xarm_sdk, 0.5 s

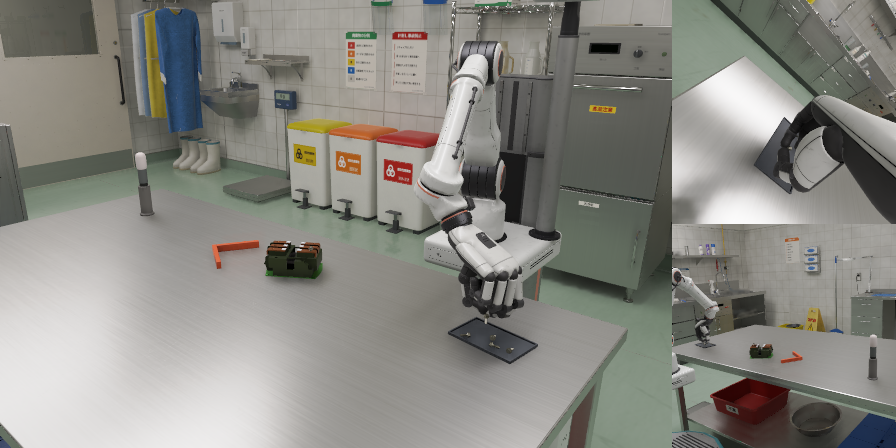R 541 273 34, 9 0 -100, 3 100 1, 0, tips 24 54 155, 26 78 157, 9 61 101, -14 58 90, -30 56 81. Base. Camera 1534 720 598, -72 -62 -33, -65 76 -1
arm.set_servo_cartesian([541.2, 272.7, 33.7, 179.6, 5.0, 178.1])
arm.set_gripper_position(0)
arm.move_thumb(24.1, 54.1, 154.7)
arm.move_index(26.1, 77.8, 156.9)
arm.move_middle(8.7, 61.4, 101.0)
arm.move_ring(-14.3, 57.6, 90.2)
arm.move_little(-30.3, 56.0, 81.5)
base.move(0.0, 0.0, 0.0)

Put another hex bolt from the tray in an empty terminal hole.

arm.set_servo_cartesian([540.9, 261.7, 50.5, 179.7, 4.9, 177.7])
arm.move_thumb(24.1, 54.8, 153.6)
arm.move_index(26.1, 76.2, 155.7)
arm.move_middle(9.3, 62.1, 100.6)
arm.move_ring(-14.3, 57.6, 90.3)
arm.move_little(-29.9, 55.9, 80.8)
base.move(0.1, 0.2, 0.0)
